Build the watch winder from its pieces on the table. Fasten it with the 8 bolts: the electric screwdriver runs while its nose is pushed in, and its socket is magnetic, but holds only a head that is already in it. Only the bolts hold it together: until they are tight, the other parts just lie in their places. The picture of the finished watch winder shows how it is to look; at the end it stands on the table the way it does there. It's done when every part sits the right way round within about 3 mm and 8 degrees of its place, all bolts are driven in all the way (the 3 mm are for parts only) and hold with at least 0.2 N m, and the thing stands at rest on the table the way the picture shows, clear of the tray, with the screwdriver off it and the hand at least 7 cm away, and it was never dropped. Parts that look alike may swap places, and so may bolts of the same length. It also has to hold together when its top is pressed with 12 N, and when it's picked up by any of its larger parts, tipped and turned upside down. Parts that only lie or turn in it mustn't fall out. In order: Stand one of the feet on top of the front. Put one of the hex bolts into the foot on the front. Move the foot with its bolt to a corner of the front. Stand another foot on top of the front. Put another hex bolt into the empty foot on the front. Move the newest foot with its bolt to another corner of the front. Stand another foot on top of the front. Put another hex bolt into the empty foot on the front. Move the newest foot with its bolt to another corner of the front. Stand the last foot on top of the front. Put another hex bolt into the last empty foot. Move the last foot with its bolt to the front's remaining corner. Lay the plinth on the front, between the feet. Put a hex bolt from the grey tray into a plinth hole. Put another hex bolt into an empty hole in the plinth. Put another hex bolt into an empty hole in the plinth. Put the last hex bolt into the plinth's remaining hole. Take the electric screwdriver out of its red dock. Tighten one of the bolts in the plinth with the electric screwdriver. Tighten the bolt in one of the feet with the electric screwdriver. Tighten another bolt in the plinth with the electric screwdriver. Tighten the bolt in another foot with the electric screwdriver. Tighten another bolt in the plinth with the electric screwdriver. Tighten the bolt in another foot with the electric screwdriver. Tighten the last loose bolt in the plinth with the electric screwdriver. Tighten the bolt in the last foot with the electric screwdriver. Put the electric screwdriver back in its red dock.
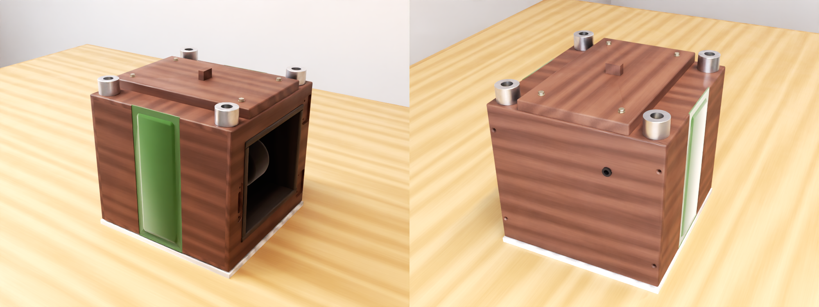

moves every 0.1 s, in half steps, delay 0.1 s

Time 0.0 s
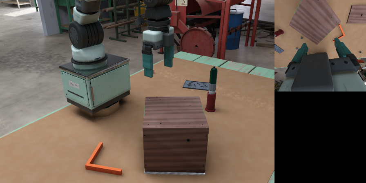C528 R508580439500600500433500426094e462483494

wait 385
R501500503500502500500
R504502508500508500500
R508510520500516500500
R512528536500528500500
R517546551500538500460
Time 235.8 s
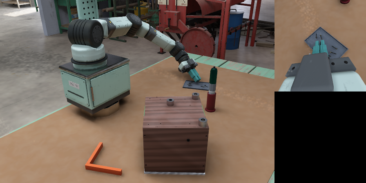C528 R576654578544560433417500445006e484577601

R465458427518480515500
R462456418519478518500
R461456415519478518500
R463460416517478517500
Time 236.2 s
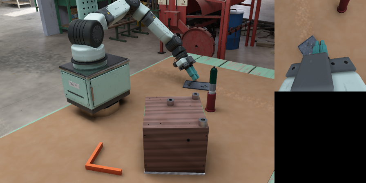C528 R569645563546572449426500432006e482550601

R464460418517478517500
R465460417518478520500
R467460417516478521500
R468460413515478523500
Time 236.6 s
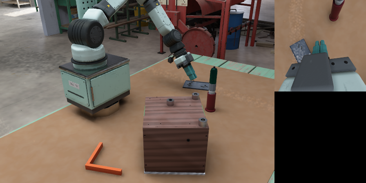C528 R562636545543584467438500421006e489525586

R466460413514478525500
R467462415515478523500
R471466423511478521500
R472468426509480521500
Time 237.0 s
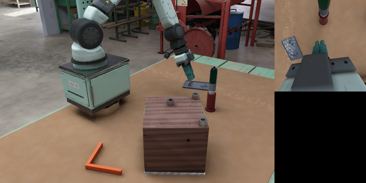C528 R555628528534592482452500412006e497504554

R473470424509480521500e489460336
R471470423509480522500e479472351
R467466415510478525500e468480362
R466462413509476527500
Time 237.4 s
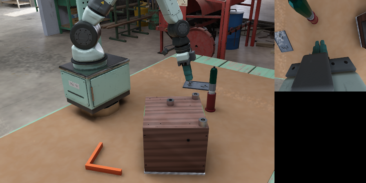C528 R548621512521597492467499406006e495495521

R466462408508474529500
R463464403508472531500
R463466405506474530500
R465466406503474531500
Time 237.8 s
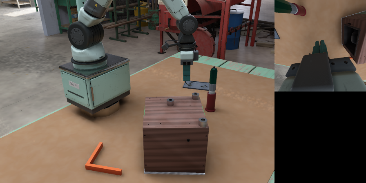C528 R541613492501600500485500401006e487493498

R463466403501472530500
R462468401499472532500
R460470400498472533500
R460474402496470533500
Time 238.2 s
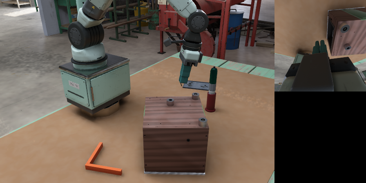C528 R533606472479598499505500400006e485496488

R461480404495472530500
R467488417494474528500
R472498432494480523500
R479504447494484517500
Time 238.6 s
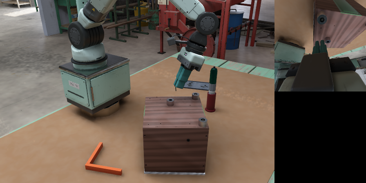C528 R526602453460591490525501403006e487500482

R488510468496490511500
R496514483
R498510495499498502500
hold
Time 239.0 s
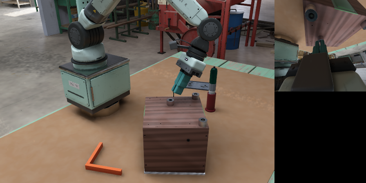C528 R523605447454588486530500405006e490504480

R500500500
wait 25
R498502499
R494504500
R490506498
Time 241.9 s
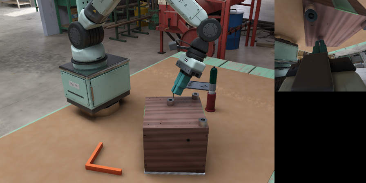C528 R523605447454588485531500405006e490504480

R491504497
R493504495
R493506497
R494508498
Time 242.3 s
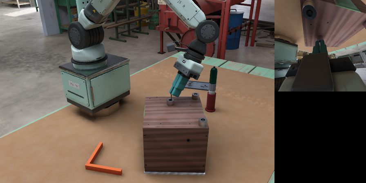C528 R521606446454588485531500405006e489504480

R498508499
R502510501
R502510501
R500510500
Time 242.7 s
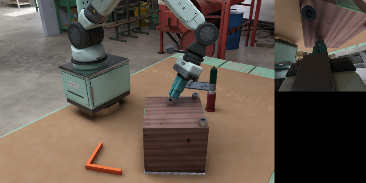C528 R521608446454588485531500405006e489504479

R498508499
R498508499
R500506500
R500506500
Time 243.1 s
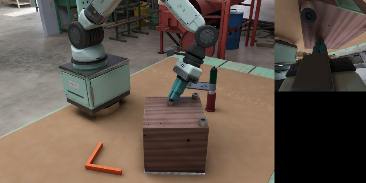C528 R521610446454588485531500405006e490505479

R500506500
R500500500
hold
hold
hold
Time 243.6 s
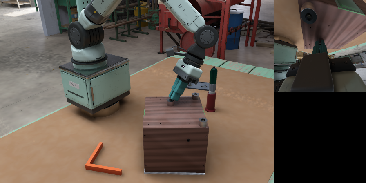C528 R521610446454588485531500405006e490505479

hold
hold
hold
R500500500500500500530
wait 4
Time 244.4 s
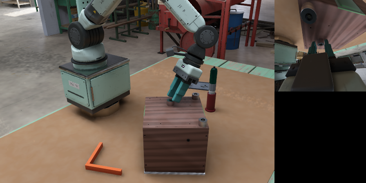C528 R521610446454588485531500405036e490505479

hold
hold
hold
hold
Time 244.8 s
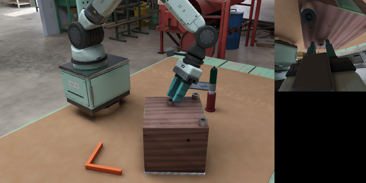C528 R521610446454588485531500405036e490505479

hold
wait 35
R498502499
R494504498
R489508496
